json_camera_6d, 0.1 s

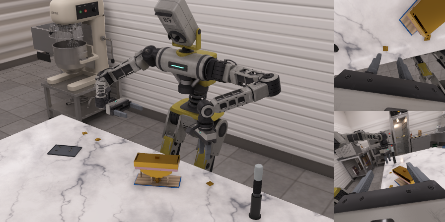R -158 2 1888, 78 25 -58, -63 33 -71, 92. L 160 181 1737, 2 91 40, -38 -37 85, 44. Base. Camera 1031, -2 -91 -41
{"right": {"position": [-0.158, 0.002, 1.888], "rotation": [-0.017, -0.911, -0.412, -0.627, 0.330, -0.705], "gripper": 0.092}, "left": {"position": [0.160, 0.181, 1.737], "rotation": [-0.923, 0.168, -0.345, -0.384, -0.369, 0.847], "gripper": 0.044}, "base": [0.000, 0.000, 0.000]}

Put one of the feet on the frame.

{"right": {"position": [-0.158, 0.003, 1.888], "rotation": [-0.017, -0.911, -0.412, -0.627, 0.331, -0.705], "gripper": 0.092}, "left": {"position": [0.178, 0.224, 1.753], "rotation": [-0.870, 0.212, -0.446, -0.494, -0.345, 0.798], "gripper": 0.044}, "base": [0.000, 0.000, 0.000]}
